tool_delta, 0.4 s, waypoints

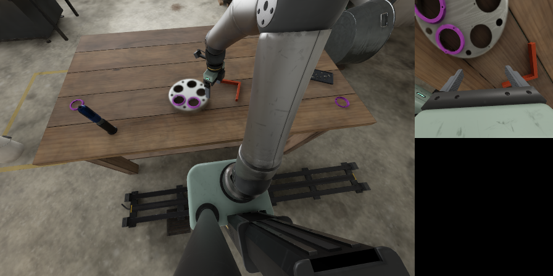R 30 531 506, 0 100 0, 50 0 87, 97. Base. Camera 632, 0 91 40, 100 0 0

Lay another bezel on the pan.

R367598502500500469500
